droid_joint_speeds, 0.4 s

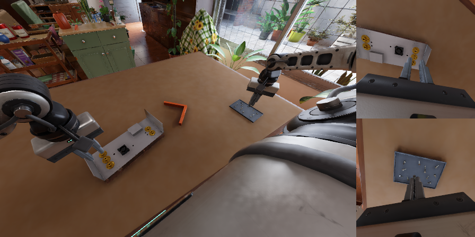R joints 34 101 -63 85 -77 63 -135, 278 -609 56, -1 1 -100, 88 48 0, 2. L joints 76 32 -76 117 -98 100 -83, 362 83 141, 0 -1 -100, -24 97 -1, 20. Torso joints 363. Base. Head -33 50. Camera 105 -42 472, 54 -35 -77, -55 -84 0

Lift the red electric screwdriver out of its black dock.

[0.09, 0.00, -0.05, 0.01, -0.02, 0.04, 0.00, 1.00, 0.69, 0.27, -0.07, 0.00, 0.66, 0.03, 0.33, 0.58, -0.008, 0.000, 0.000, 0.000, 0.00, 0.00]
